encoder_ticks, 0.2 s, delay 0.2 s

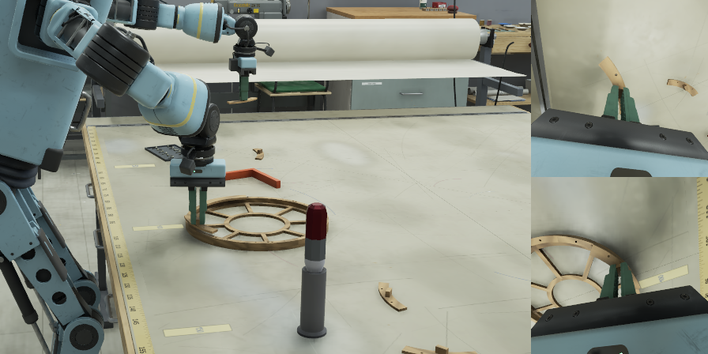R joints 95 81 -112 128 -117 63 -25, 298 -377 44, 0 0 -100, -98 19 0, 7. L joints 96 49 -81 57 -97 84 9, 585 472 132, -1 0 -100, 2 -100 -1, 7. Torso joints 457. Base. Camera 12 -2035 620, 24 93 -28, 97 -24 2
3131,2973,768,3506,716,2765,1760,7,3139,2602,1127,2696,946,2999,2151,7,457,0,0,2048

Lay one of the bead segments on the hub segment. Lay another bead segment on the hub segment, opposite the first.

3121,2962,765,3499,706,2756,1776,0,3139,2603,1127,2695,946,2999,2150,0,457,0,0,2048
